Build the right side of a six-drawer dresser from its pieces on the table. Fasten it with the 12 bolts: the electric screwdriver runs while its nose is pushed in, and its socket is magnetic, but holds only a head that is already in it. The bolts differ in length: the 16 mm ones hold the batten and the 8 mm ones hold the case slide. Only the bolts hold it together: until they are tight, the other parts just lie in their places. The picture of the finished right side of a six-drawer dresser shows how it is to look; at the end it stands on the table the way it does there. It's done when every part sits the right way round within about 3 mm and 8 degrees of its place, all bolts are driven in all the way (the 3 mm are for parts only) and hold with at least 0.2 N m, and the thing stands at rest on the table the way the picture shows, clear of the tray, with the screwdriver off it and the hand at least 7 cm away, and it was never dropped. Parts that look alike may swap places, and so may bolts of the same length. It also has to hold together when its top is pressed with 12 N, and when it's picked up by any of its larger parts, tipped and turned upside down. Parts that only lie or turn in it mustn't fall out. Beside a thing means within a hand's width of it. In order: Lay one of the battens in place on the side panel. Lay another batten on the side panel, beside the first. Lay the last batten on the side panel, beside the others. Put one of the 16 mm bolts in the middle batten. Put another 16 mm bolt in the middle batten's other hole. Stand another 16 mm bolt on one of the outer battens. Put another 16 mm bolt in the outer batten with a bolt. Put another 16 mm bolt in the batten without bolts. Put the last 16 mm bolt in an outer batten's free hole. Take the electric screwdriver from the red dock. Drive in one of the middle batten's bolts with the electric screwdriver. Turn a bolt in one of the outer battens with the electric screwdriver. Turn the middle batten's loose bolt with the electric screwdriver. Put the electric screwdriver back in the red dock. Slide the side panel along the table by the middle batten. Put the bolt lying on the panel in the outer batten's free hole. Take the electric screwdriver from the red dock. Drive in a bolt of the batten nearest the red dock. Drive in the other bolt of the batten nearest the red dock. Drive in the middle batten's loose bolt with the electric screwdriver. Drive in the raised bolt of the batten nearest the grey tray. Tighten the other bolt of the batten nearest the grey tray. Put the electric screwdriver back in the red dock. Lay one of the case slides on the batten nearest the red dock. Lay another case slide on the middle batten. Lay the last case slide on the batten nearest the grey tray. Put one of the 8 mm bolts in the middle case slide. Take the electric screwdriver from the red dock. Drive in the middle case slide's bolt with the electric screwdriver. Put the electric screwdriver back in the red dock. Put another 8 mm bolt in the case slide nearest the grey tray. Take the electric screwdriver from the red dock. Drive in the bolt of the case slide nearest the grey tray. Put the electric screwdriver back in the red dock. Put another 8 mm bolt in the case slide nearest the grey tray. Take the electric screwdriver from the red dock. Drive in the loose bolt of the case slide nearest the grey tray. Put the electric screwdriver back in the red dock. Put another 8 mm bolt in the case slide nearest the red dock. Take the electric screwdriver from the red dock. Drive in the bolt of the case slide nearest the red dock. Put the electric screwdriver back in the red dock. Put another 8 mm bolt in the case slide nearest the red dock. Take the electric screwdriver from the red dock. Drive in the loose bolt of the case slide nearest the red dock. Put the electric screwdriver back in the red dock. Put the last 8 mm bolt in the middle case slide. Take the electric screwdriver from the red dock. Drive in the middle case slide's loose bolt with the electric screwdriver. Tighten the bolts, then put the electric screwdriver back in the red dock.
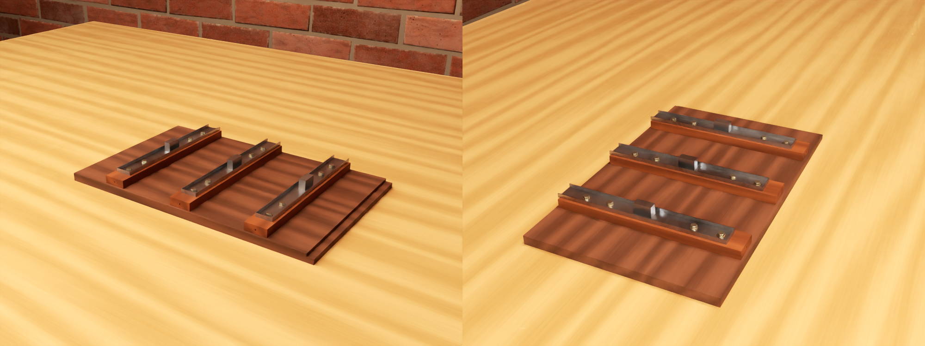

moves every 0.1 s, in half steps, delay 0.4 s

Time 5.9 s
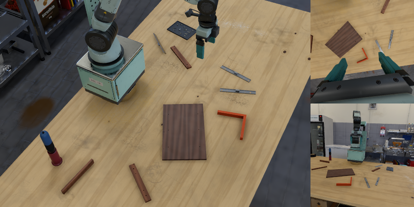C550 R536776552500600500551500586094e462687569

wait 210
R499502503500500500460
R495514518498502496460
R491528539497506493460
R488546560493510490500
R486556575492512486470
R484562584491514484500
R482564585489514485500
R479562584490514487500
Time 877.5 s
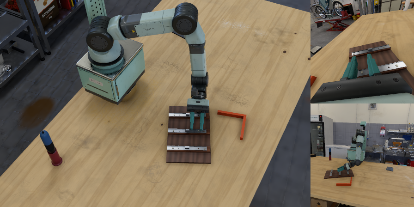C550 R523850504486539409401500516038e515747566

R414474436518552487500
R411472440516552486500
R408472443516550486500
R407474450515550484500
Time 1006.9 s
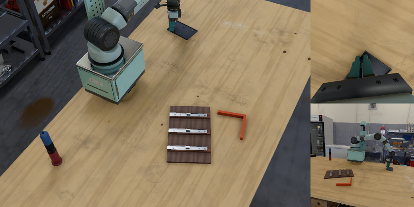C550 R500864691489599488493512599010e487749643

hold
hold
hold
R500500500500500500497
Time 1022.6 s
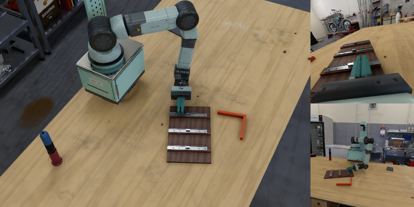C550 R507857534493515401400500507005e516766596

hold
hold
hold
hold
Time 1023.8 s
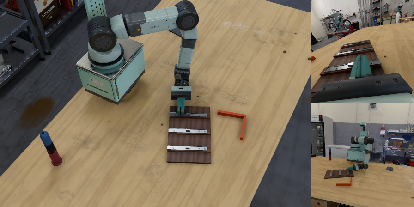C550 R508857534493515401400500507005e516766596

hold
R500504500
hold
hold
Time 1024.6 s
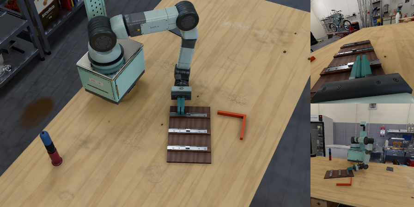C550 R508857534493515401400500507005e516767596

hold
R500502500
hold
hold
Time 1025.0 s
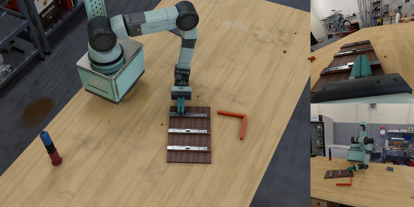C550 R508857534493515401400500507005e516767596

hold
hold
hold
hold
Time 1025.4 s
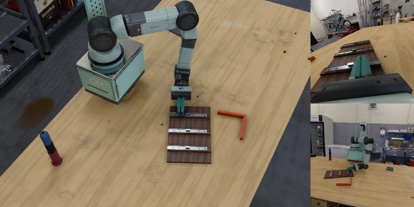C550 R508857534493515401400500507005e516766596

hold
hold
hold
hold
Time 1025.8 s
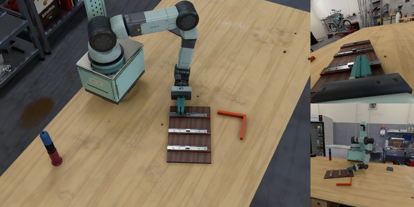C550 R508857534493515401400500507004e516766596

hold
hold
hold
hold
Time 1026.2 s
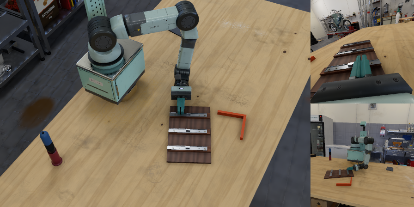C550 R508857534493515401400500507004e516766596

hold
hold
hold
hold
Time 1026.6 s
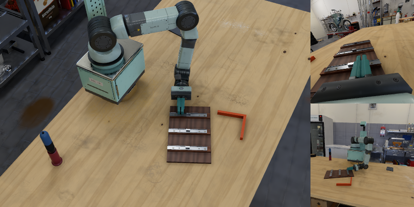C550 R508857534493515401400500507004e516766596

hold
hold
hold
hold
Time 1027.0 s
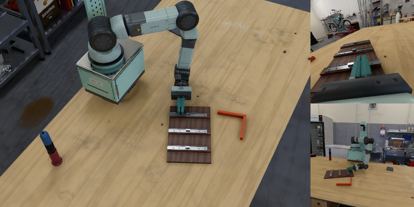C550 R508857534493515401400500507004e516766596

hold
hold
hold
hold
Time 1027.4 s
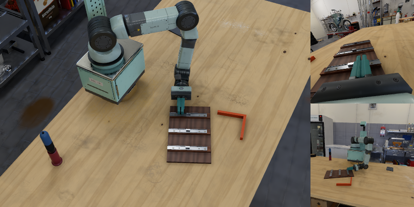C550 R508857534493515401400500507004e516766596

hold
hold
hold
hold
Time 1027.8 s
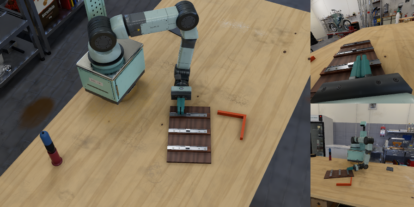C550 R508857534493515401400500507004e516766596

hold
hold
hold
hold
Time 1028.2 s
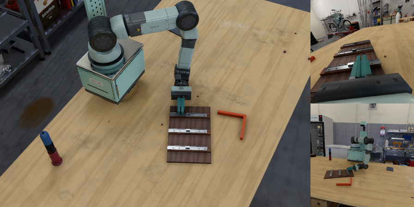C550 R508857534493515401400500507004e516766596

hold
hold
hold
hold
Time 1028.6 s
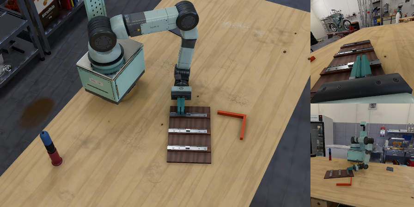C550 R508857534493515401400500507004e516766596

hold
hold
hold
hold
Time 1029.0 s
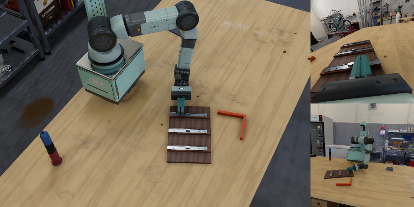C550 R508857534493515401400500507004e516766596

hold
hold
hold
hold
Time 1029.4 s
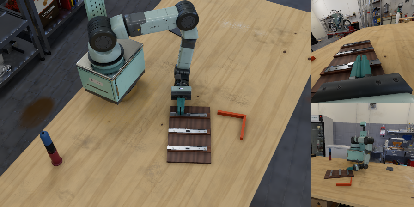C550 R508857534493515401400500507004e516766596

hold
hold
hold
hold
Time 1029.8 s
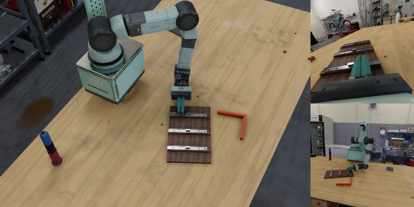C550 R508857534493515401400500507004e516766596

hold
hold
R500500500502500499514
R500500500502500499509
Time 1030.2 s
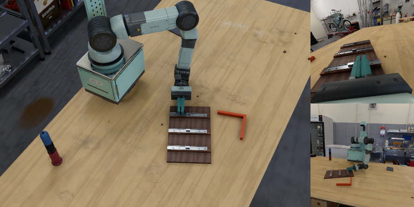C550 R508857534493515401400500507004e516766596

R500500500500500500500
hold
R500496500
R499480498
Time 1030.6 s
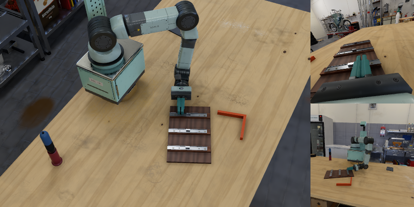C550 R508857534493515401400500507004e516766596

R496464491502504499540
R482460471508514498540
R465466448514526498540
R447472427521536497537
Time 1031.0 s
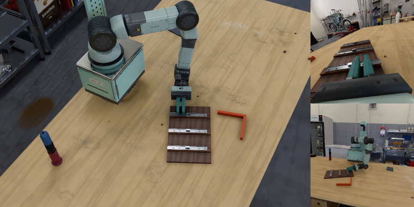C550 R508857534493515401400500507013e516766596

R433472416524544495500
R424472416525548493500
R419470418524550491500
R415470425525550487500
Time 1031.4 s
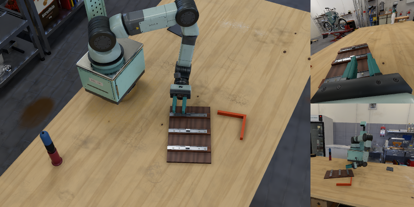C550 R504850529485521403401500515039e516756589

R415470429524550485500
R412470437523552483500
R410470442521554479500
R409468449519552478500
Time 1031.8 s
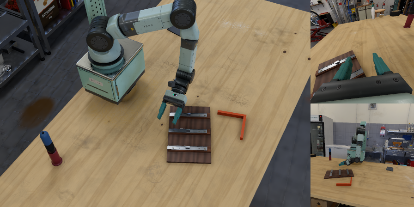C550 R489844512457538418411500546062e512740566

R406468453518552476500
R404466458514554474500
R406466462512554473500
R402466463509556472500
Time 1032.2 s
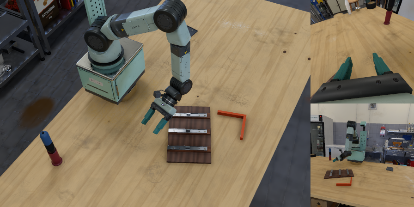C550 R471838499437556446434500575062e498725543

R404466467508556470500
R405466471504554470500
R402464474502554471500
R401464477497554470500
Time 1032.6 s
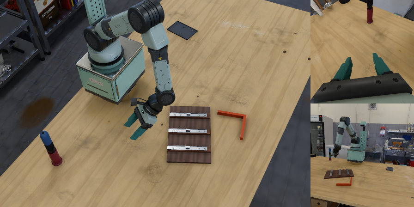C550 R452831490435572477467500594062e476712528

R398464479496554471500
R401464481492552473500
R399464485490552474500
R398464487487550475500
